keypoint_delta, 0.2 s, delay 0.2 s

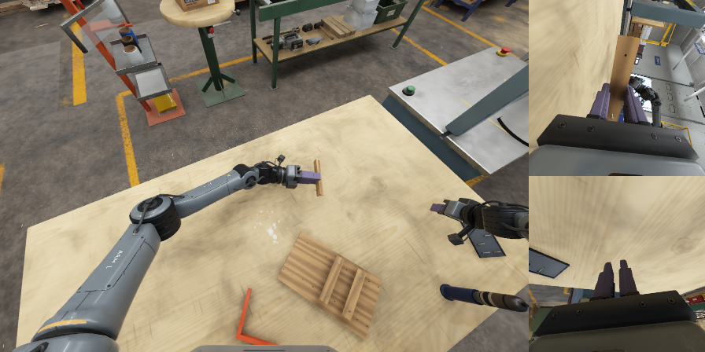R 631 627 171, 18 90 39, -90 -1 45, 14. L 198 622 291, 99 13 -4, 13 -99 0, 28. Base. Head 0 64. Camera 710, 0 90 44, 100 0 0

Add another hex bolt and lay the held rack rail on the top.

R577513496527501454548502478 L500500500496527500504473500 B500500500 E501500
